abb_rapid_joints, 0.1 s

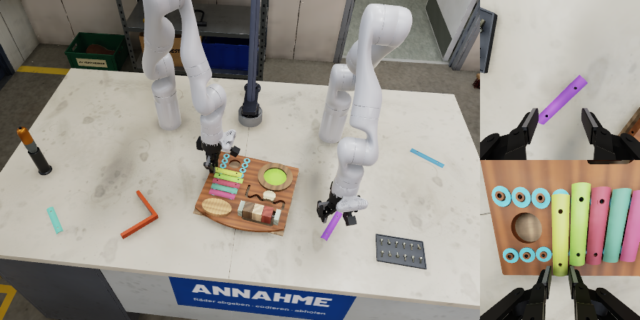R joints 34 32 -11 126 14 25 24, 307 -106 48, -1 -2 -100, 98 -17 -1, 26. L joints -1 36 -4 109 4 34 -20, 487 319 57, 0 0 -100, 27 -96 0, 64. Camera 1191 87 1103, -65 -7 -75, -11 99 0
T_ROB_R: MoveAbsJ [34.1,31.9,-10.9,125.6,14.2,25.0,23.6], vmax, fine, tool0;
T_ROB_R: g_MoveTo 26.4;
T_ROB_L: MoveAbsJ [-1.3,36.5,-3.6,109.3,3.6,34.2,-20.3], vmax, fine, tool0;
T_ROB_L: g_MoveTo 64.2;

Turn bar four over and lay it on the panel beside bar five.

T_ROB_R: MoveAbsJ [33.1,31.3,-11.0,126.7,14.4,24.4,24.2], vmax, fine, tool0;
